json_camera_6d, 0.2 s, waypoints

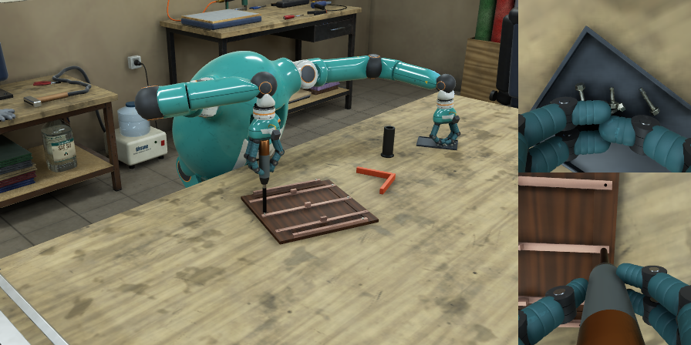R 16 -12 1618, 2 93 35, -88 18 -43, 20, tips 0 -20 145, 12 17 147, -12 19 146. L 704 -107 2201, 10 93 36, -97 17 -19, 0, tips 0 5 128, 12 -4 130, -12 -3 129. Base. Camera 813, -1 -91 -41
{"right": {"position": [0.016, -0.012, 1.618], "rotation": [0.467, 0.306, -0.829, -0.884, 0.180, -0.432], "gripper": 0.020, "thumb": [0.000, -0.020, 0.145], "index": [0.012, 0.017, 0.147], "middle": [-0.012, 0.019, 0.146]}, "left": {"position": [0.704, -0.107, 2.201], "rotation": [0.236, 0.325, -0.916, -0.967, 0.172, -0.188], "gripper": 0.000, "thumb": [0.000, 0.005, 0.128], "index": [0.012, -0.004, 0.130], "middle": [-0.012, -0.003, 0.129]}, "base": [0.000, 0.000, 0.000]}

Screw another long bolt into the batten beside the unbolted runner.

{"right": {"position": [0.017, -0.008, 1.619], "rotation": [0.467, 0.299, -0.832, -0.884, 0.188, -0.428], "gripper": 0.005, "thumb": [0.000, -0.002, 0.138], "index": [0.012, 0.004, 0.142], "middle": [-0.012, 0.003, 0.141]}, "left": {"position": [0.704, -0.105, 2.203], "rotation": [0.236, 0.327, -0.915, -0.967, 0.171, -0.188], "gripper": 0.000, "thumb": [0.000, 0.001, 0.126], "index": [0.012, -0.001, 0.128], "middle": [-0.012, -0.001, 0.128]}, "base": [0.000, -0.001, 0.000]}
